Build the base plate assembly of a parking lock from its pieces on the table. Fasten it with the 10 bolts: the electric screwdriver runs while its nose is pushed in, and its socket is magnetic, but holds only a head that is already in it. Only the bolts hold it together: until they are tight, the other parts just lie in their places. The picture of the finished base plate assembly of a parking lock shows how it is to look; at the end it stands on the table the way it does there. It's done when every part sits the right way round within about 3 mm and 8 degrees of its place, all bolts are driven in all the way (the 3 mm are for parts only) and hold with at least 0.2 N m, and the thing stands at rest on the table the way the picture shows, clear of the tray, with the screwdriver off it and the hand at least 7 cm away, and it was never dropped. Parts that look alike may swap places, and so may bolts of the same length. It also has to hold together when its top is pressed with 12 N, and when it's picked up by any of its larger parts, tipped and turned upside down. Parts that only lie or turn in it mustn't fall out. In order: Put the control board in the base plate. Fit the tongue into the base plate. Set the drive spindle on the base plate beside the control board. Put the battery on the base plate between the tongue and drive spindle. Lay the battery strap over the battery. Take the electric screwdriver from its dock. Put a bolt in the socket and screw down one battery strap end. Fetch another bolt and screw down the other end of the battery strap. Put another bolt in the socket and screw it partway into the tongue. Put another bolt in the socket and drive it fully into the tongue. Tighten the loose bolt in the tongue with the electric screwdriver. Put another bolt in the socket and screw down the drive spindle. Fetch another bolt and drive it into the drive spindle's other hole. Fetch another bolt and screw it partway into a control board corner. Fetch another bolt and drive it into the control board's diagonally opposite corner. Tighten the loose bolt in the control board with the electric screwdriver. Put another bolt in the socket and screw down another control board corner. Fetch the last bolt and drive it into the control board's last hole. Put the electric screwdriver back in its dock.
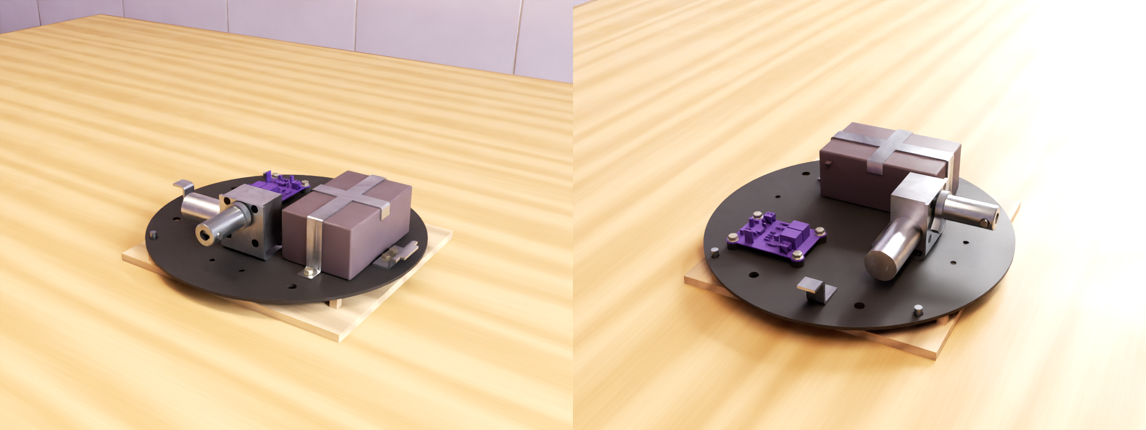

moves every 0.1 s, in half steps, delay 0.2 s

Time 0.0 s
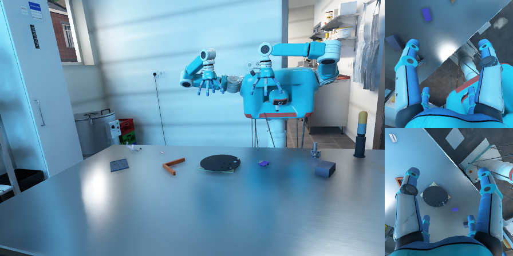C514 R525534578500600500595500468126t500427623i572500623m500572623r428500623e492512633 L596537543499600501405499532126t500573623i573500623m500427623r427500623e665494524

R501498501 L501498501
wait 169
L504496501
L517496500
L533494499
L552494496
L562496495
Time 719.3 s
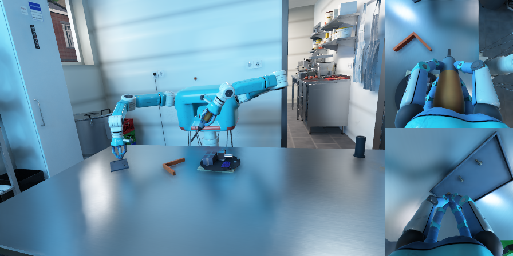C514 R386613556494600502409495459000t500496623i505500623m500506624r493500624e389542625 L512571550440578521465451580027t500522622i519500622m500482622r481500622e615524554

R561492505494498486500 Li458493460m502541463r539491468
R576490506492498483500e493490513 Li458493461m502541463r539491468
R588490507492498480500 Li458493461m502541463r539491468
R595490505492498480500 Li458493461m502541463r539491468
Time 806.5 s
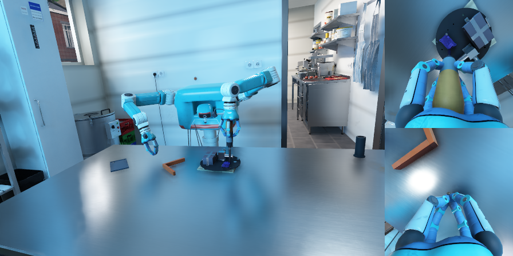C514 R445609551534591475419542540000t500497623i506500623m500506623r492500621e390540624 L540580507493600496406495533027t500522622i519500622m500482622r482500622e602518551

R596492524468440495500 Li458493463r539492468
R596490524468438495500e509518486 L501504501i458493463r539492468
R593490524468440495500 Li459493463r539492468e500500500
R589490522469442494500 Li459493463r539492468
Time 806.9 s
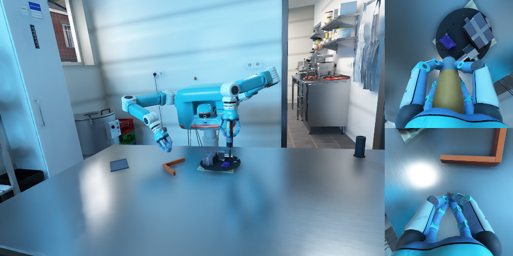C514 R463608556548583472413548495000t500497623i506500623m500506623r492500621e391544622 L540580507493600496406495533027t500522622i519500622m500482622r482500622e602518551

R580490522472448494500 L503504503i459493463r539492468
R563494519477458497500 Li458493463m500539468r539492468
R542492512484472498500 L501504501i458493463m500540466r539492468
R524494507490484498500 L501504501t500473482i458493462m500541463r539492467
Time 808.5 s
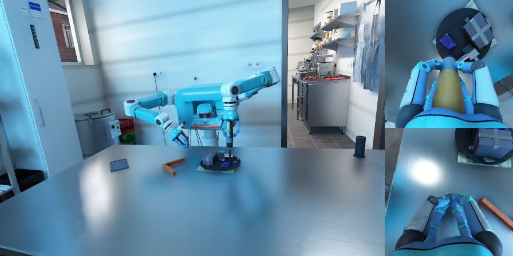C514 R484606562563575478428544446000t500497623i506500622m500506623r492500621e395550617 L540580507493600496406495533027t500522622i519500622m500482622r482500622e602518551

Li458493462r539492468
Li458493462m500539467r539492468
Li458493462r539492468
Li458493462r539492468
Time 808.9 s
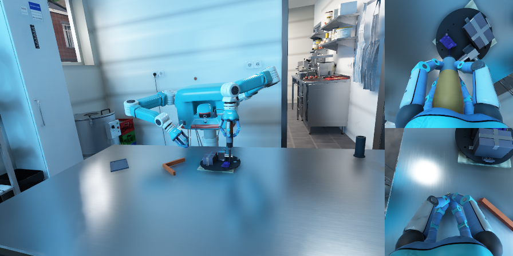C514 R484606562563575478428544446000t500497623i506500622m500506623r492500621e395550617 L540580507493600496406495533027t500522622i519500622m500482622r482500622e602518551

L503502503i458493462m500540466r539492468
L503492503i458493462r539492468
L503478503i458493462r539492468
L504462504i458493462r539492468
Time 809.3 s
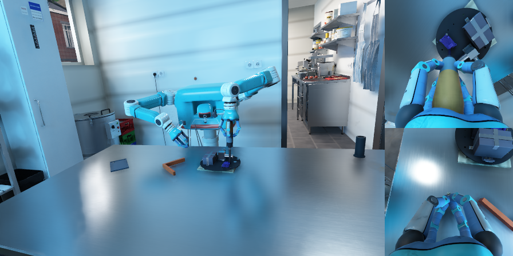C514 R484607562563575478428544446000t500497623i506500622m500506623r492500621e395550617 L540580507493600497406495533027t500522622i520500622m500482622r482500622e602518551

L501440504i458493462m500541464r540492468
L496438501i458493462r539492468
L486448491503500497500i458493462m500540465r539492468
L468468478504500496500i458493462r539492468
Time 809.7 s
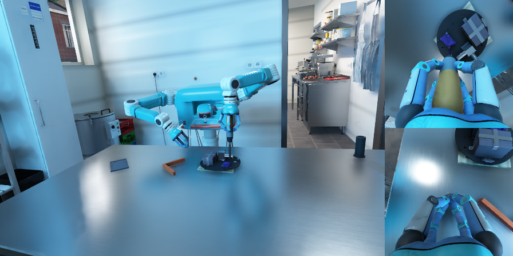C514 R484606562563575478428544446000t500497623i506500622m500506623r492500621e395550617 L540569507494600497406495533027t500522622i519500622m500482622r482500622e602514552

L455486468504500493500i458493462r539492468
L451496467504500493500i458493462r539492468
L452500468503500494500i458493462m500541464r539492468
L465504478501500496500i458493462r539492468
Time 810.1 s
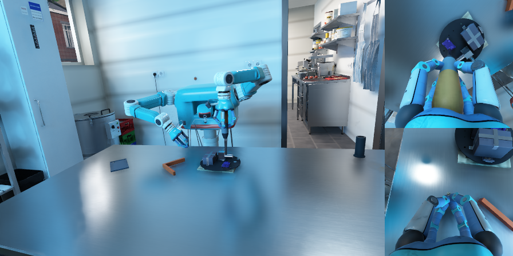C514 R484606562563575478428544446000t500497623i506500622m500506623r492500621e395550617 L530567500498600501405498532027t500522622i519500622m500482622r482500622e586515550

L479512490501500496500i458493462r539492468
L493516496i458493462r539492468
L499518499i458493462r539492468
L500518500i458493462r539492468
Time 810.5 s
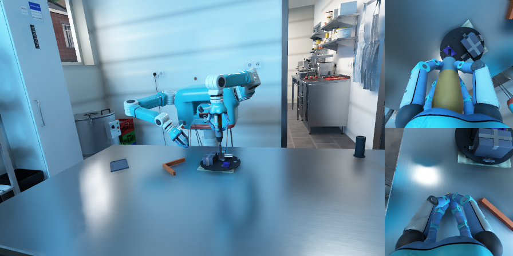C514 R484606562563575478428544446000t500497623i506500622m500506623r492500621e395550617 L526571497501600502405500532027t500522622i519500622m500482622r482500622e576519549

L501520501i458493461r539492468
L501520501i458493461r539492468
L501516501i458493461r539492468
L500508503i458493461r539492468
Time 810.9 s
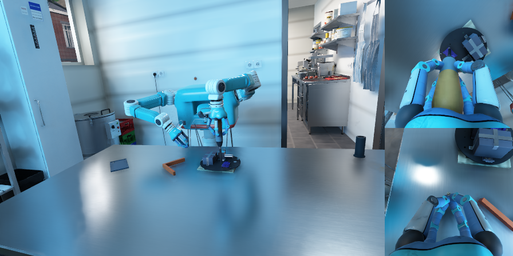C514 R484606562563575478428544446000t500497623i506500622m500506623r492500621e395550617 L526576497501600502405500533027t500522622i519500622m500482622r482500622e577522548

Li458493461r539492468
Li458493461r539492468
Li458493461r539492468
Li458493461r539492468
Li458493461r539492468
Li458493461r539492468
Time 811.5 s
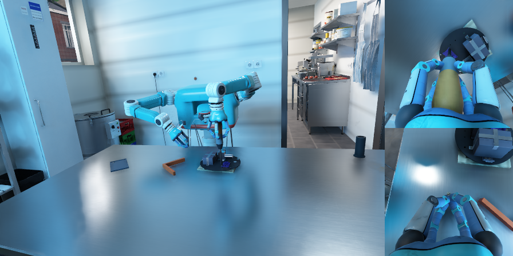C514 R484606562563575478428544446000t500497623i506500622m500506623r492500621e395550617 L526577497501600502405500532027t500522622i519500622m500482622r482500622e577522548

Li458493461r539492468
Li458493461r539492468
Li458493461r539492468
Li458493461r539492468
Li458493461r539492468
Li458493461r539492468
Li458493461r539492468
Li458493461r539491468
Li458493461r539491468
Li458493461r539491468
Li458493461r539491468
Li458493461r539491468
Li458493461r539491468
Li458493461r539491468
Li458493461r539491468
Li458493461r539491468
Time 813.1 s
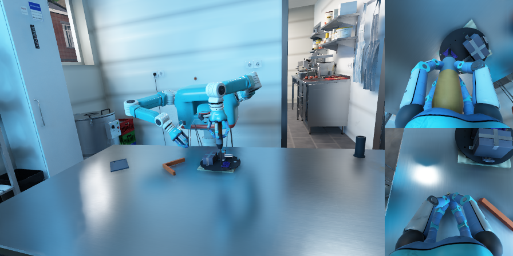C514 R484606562563575478428544446000t500497623i506500622m500506623r492500621e395550617 L526577497501600502405500532027t500522622i519500622m500482622r482500622e577522548

Li458493461r539491468
Li458493461r539491468
Li458493461r539491468
Li458493461r539491468
Li458493461r539491468
Li458493461r539491468
Li458493461r539491468
Li458493461r539491468
Li458493461r539491468
Li458493461r539491468
Li458493461r539491468
Li458493461r539491468
Li458493461r539491468
Li458493461r539491469
Li458493461r539491469
L500494500i458493461r539491469
L501496499i458493461r539491469
L501498499i458493461r539491469
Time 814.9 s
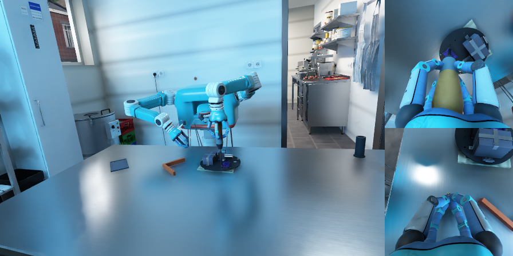C514 R484606562563575478428544446000t500497623i506500622m500506623r492500621e395550617 L526577497501600502405500532027t500522622i519500622m500482622r482500622e577523548

Li458493461r539491469
L500498500i458493461r539491469
L500498503i458493461r539491469
L500500503i458493461r539491469
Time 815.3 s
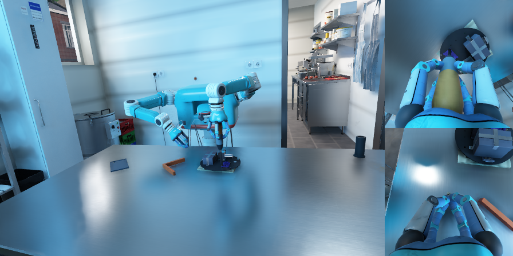C514 R484606562563575478428544446000t500497623i506500622m500506623r492500621e395550617 L526578496501600502405500532027t500522622i519500622m500482622r482500622e576523548

L501500501i458493461r539491469
L501504501i458493461r539491469
L500508503i458493461r539491469
L500508503i458493461m501540464r539491469
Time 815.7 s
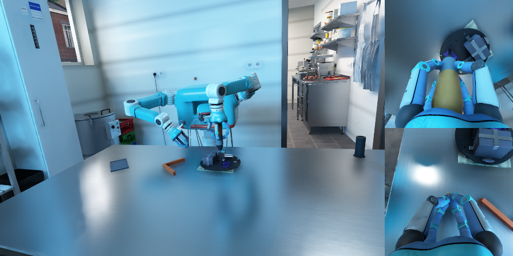C514 R484606562563575478428544446000t500497623i506500622m500506623r492500621e395550617 L526579496501600502405500532027t500522621i519500622m500482622r482500622e576523548

L501506501i458493461r539491469
L501506501i458493461r539491469
Li458493461m501540464r539491469
L503504503i458493461r539491469
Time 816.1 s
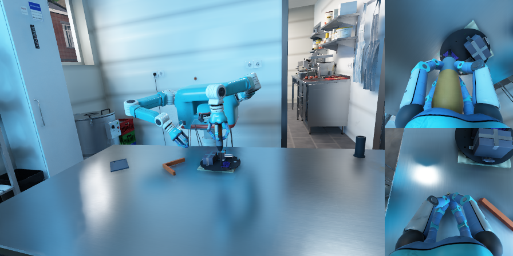C514 R484606562563575478428544446000t500497623i506500622m500506623r492500621e395550617 L526580496501600502405500532027t500522622i519500622m500482622r482500622e576524548

Li458493461r539491469
Li458493461r539491469
Li458493461r539491469
Li458493461r539491469
